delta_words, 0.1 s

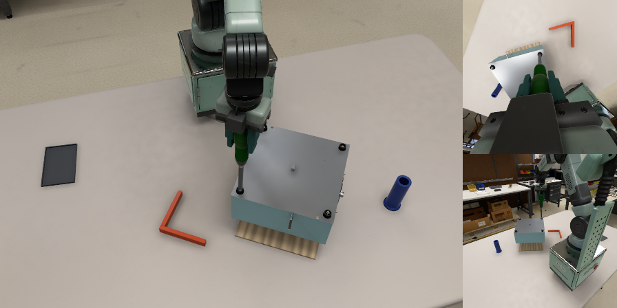R 24 703 588, 0 100 0, -93 0 38, 34. Camera 1085, 0 78 62, 100 0 0

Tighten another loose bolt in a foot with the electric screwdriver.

R down 3 close 34
